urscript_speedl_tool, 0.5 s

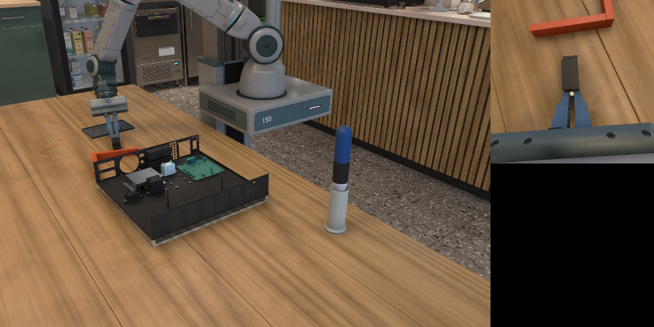R -409 526 1291, 20 88 -44, -94 5 -33, 6. Base. Camera 1304, 0 43 90, 100 0 0

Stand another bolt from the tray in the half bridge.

speedl(in_tool([0.000, 0.000, 0.000, 0.00, 0.00, 0.00]), a=5)
rq_move(206)
set_base([0.000, 0.000, 0.000])
